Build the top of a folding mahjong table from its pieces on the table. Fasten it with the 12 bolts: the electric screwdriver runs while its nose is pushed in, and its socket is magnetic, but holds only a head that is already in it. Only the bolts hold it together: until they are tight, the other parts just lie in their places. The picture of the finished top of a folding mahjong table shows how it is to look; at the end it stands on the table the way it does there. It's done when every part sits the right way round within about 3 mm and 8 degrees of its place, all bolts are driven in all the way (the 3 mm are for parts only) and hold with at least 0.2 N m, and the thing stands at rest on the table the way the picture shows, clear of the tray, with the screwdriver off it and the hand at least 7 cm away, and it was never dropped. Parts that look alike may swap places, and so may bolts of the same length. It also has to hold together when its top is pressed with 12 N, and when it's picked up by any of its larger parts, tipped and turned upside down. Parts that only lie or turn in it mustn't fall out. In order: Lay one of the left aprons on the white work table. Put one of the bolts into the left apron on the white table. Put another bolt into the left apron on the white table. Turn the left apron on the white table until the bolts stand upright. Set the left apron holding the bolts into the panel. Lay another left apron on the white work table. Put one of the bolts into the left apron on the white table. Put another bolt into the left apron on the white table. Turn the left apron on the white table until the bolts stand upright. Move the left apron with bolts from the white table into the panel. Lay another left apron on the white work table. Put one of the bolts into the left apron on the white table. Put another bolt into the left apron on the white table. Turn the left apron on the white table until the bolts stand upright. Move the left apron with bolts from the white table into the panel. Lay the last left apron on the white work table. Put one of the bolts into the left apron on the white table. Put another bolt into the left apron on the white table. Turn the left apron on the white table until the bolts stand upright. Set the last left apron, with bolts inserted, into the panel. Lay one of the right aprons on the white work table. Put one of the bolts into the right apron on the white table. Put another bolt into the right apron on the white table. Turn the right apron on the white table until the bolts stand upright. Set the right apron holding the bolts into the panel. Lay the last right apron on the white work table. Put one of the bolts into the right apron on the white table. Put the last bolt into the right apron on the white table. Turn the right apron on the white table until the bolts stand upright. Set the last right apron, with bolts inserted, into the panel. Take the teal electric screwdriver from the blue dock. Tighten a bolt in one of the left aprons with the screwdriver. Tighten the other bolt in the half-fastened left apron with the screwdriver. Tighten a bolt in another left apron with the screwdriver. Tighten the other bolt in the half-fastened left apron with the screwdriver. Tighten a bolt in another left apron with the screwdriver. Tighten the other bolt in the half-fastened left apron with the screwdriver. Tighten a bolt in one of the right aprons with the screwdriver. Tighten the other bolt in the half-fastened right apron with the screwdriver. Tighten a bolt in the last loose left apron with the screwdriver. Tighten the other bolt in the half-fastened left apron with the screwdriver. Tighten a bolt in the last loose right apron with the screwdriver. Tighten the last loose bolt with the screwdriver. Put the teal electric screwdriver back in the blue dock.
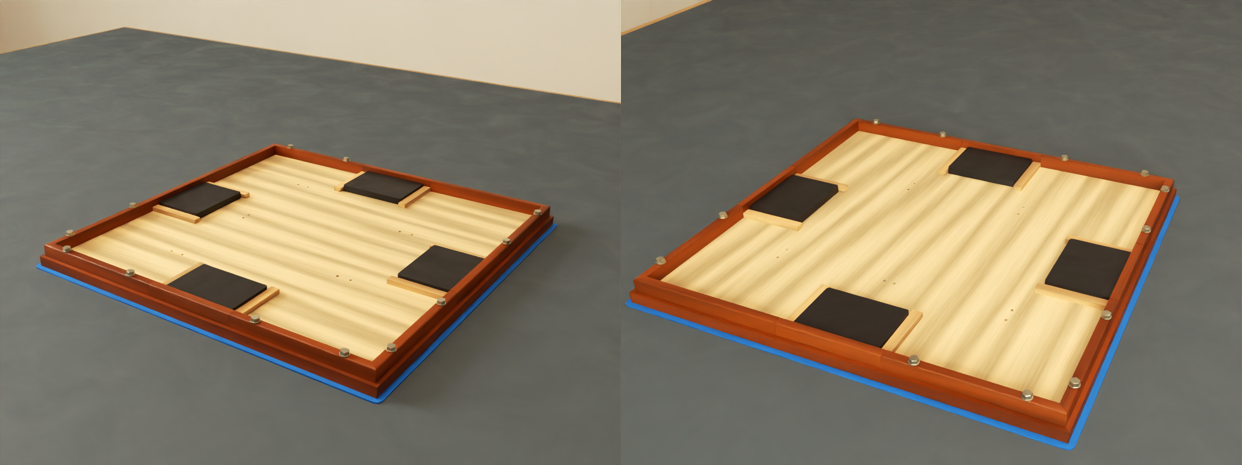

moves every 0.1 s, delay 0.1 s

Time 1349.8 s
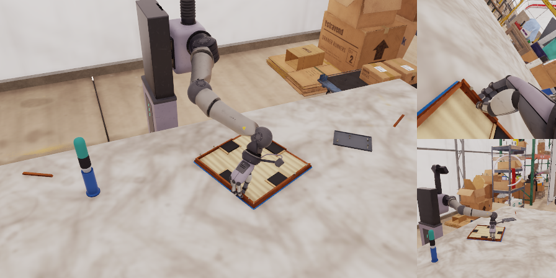C537 R531716467502600499425501433002t512531605i520546605m505545605r491535548e495661538

hold
hold
hold
hold
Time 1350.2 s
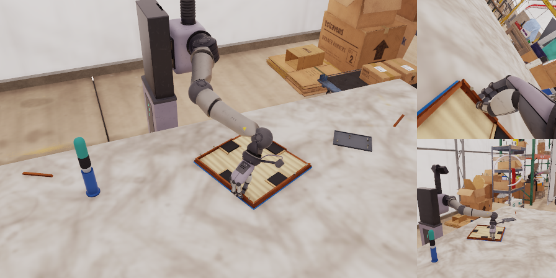C537 R531717467502600499425501433002t512531605i520546605m505545605r491535548e495661538

R500499501501500500500
hold
Ri499497499
hold
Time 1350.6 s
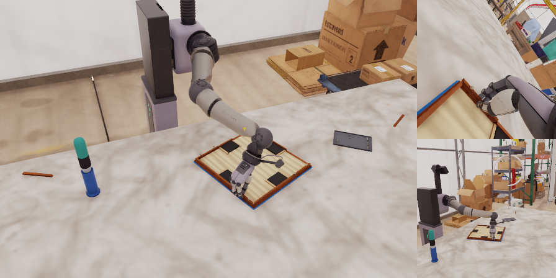C537 R531717467502600500426502433000t513534604i520545604m505544605r491535548e495661538

R500499502
R500499503500499501500
hold
R501499503500498501500
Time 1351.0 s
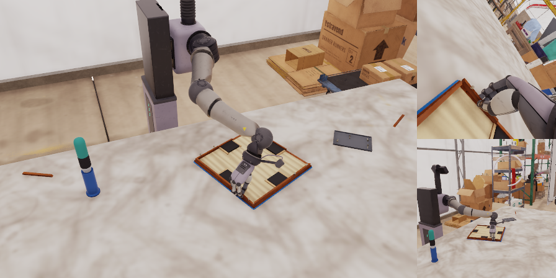C537 R531717468501600500426501433000t513535604i519545605m505544605r491535548e495661538

R501499502500498500500
R501499502500498500500
hold
R501500502500499500500
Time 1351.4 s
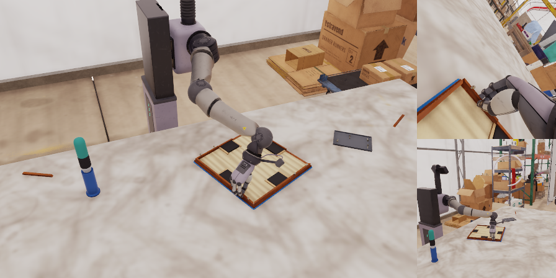C537 R531717468501600501427501431000t513535604i519545605m505544604r491535548e494661538

Rt500504499
R500500502
hold
R499500502
